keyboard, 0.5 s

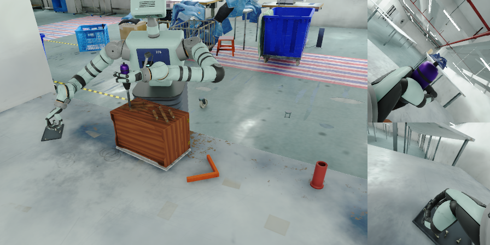R -674 707 1226, 22 90 -37, -90 5 -43, 0, tips 15 35 89, 16 45 91, 6 38 53. L -304 389 1115, -99 -6 12, 12 -3 99, 0, tips 11 -37 96, 17 -26 97, 5 -37 68. Base. Camera 750, -2 49 87, 100 4 0

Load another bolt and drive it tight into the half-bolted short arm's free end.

R> d17 r14 w4 k1 q4 l2 thumb 1 -1 0 L> index 0 1 0
